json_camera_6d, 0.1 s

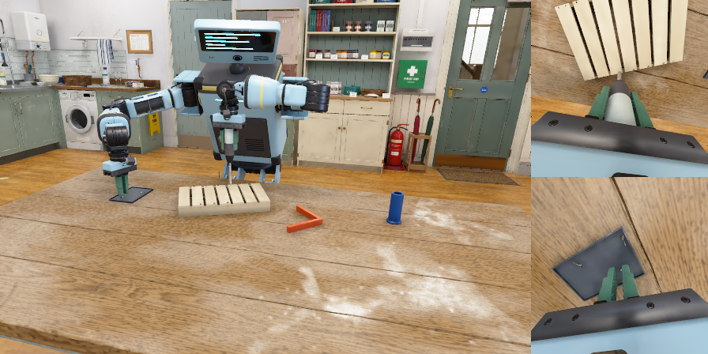R -530 52 1310, -2 95 30, -48 26 -84, 11. L -135 -114 1321, -2 95 31, -97 -9 21, 35. Base. Camera 491, 2 -95 -31
{"right": {"position": [-0.530, 0.052, 1.310], "rotation": [0.876, 0.164, -0.454, -0.482, 0.257, -0.837], "gripper": 0.011}, "left": {"position": [-0.135, -0.114, 1.321], "rotation": [-0.227, 0.298, -0.927, -0.974, -0.089, 0.210], "gripper": 0.035}, "base": [0.000, 0.000, 0.000]}

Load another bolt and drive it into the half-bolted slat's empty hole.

{"right": {"position": [-0.531, 0.048, 1.307], "rotation": [0.929, 0.130, -0.346, -0.369, 0.276, -0.888], "gripper": 0.011}, "left": {"position": [-0.137, -0.114, 1.321], "rotation": [-0.227, 0.302, -0.926, -0.974, -0.088, 0.210], "gripper": 0.025}, "base": [0.000, 0.000, 0.000]}
